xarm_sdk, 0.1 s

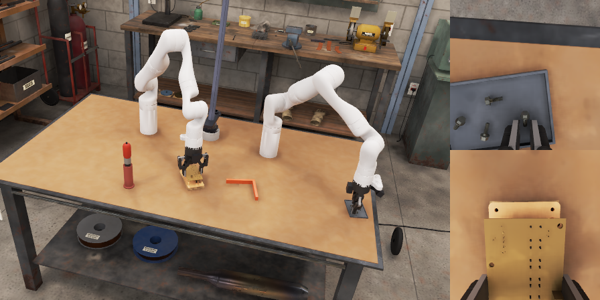R 423 32 53, -1 0 -100, -54 84 0, 67. L 417 754 28, 0 0 -100, 100 7 0, 10. Camera 1915 461 1125, -84 -16 -52, -23 97 8
right.set_servo_cartesian([423.3, 31.9, 52.7, -180.0, -0.4, -147.0])
right.set_gripper_position(667)
left.set_servo_cartesian([416.8, 753.9, 28.2, 180.0, -0.3, 93.7])
left.set_gripper_position(103)

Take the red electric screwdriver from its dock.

right.set_servo_cartesian([421.6, 30.8, 51.2, -180.0, -0.8, -146.7])
right.set_gripper_position(570)
left.set_servo_cartesian([416.2, 754.4, 27.4, 180.0, -0.4, 93.8])
left.set_gripper_position(98)
